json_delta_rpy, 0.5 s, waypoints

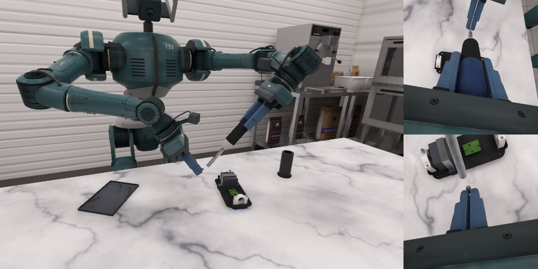R 515 25 79, 20 56 -80, 94 -34 0, 2. L 558 148 220, -22 -59 -78, -95 31 4, 31. Base. Camera 1051 -213 373, -86 40 -31, 41 91 4

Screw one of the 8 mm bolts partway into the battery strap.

{"right": {"position": {"x": -0.1, "y": -0.2, "z": 0.3}, "grip": 0.00}, "left": {"position": {"x": -1.2, "y": -9.4, "z": -1.5}, "rotation": {"roll": -0.2, "pitch": 0.1, "yaw": 0.1}, "grip": 0.01}, "base": {"forward": 0.0, "left": 0.1, "turn_left": 0.0}}
